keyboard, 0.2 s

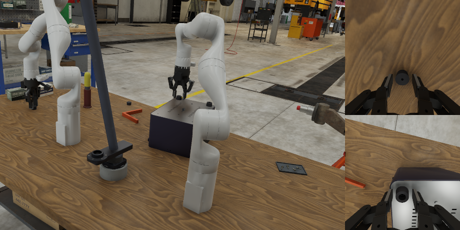R 78 443 1498, 0 100 0, 92 0 -38, 42. L -695 595 1583, 0 100 0, -7 0 -100, 42. Camera 627, 3 35 94, 100 -10 0

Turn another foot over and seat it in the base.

L> x27
